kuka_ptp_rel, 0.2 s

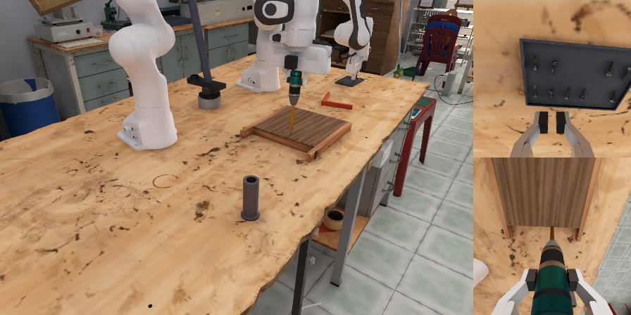R joints 16 -5 16 141 1 44 -59, 458 -116 230, 0 -1 -100, 100 0 0, 35. L joints -22 21 -15 146 23 15 -58, 395 652 44, 1 0 -100, 0 100 0, 10. Camera 935 -1072 560, -51 70 -50, 80 59 0

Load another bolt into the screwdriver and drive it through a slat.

R: PTP_REL {A1 -0.03, A2 0.68, A3 0.04, A4 0.03, A5 -0.25, A6 -0.70, A7 0.19}
R: GRIP(0.3)
L: PTP_REL {A1 -2.00, A2 2.46, A3 2.25, A4 -0.78, A5 1.83, A6 -1.80, A7 -1.63}
L: GRIP(9.9)
